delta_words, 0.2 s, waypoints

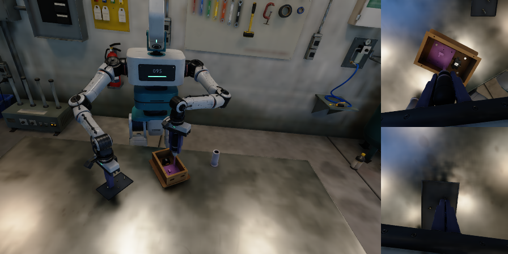R -313 840 701, 0 100 0, -76 0 64, 2. L -13 705 836, 0 100 1, -89 0 46, 34. Base. Camera 855, 5 56 83, 100 -9 0

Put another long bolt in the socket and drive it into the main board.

R down 1 near 1 tipaway 0 close 2 L down 8 near 1 tipaway 0 close 10 B500500500
